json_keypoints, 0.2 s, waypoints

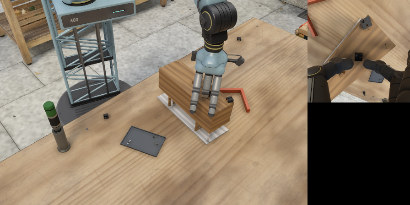R 750 284 943, 3 -1 -100, 79 -61 3, 21, tips 0 -24 158, 30 118 163, 0 20 159, -30 119 162. Base. Camera 1377 -184 1638, -65 28 -71, 39 92 0
{"arm": {"points": [746.9, 285.3, 1063.3, 734.2, 297.0, 942.8, 766.4, 271.9, 943.9], "thumb": [0.0, -23.8, 157.5], "index": [30.3, 117.6, 163.1], "middle": [0.0, 20.3, 159.4], "ring": [-30.3, 118.7, 161.8]}, "base": [0.0, 0.0, 0.000]}

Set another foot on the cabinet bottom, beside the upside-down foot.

{"arm": {"points": [746.5, 284.8, 1058.9, 734.2, 296.2, 938.3, 766.4, 271.2, 939.6], "thumb": [0.0, -23.3, 157.9], "index": [30.3, 125.1, 157.0], "middle": [0.0, 20.6, 160.3], "ring": [-30.3, 124.7, 157.1]}}
